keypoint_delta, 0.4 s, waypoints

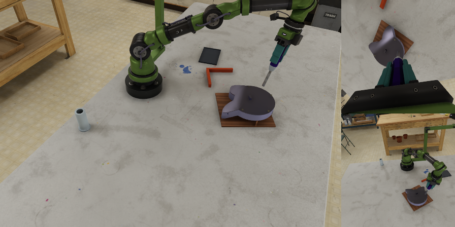R 419 589 904, -20 97 -12, 70 23 67, 28. Camera 811, 1 70 71, 100 -1 0

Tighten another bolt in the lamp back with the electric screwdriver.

R491493439564517545528495507
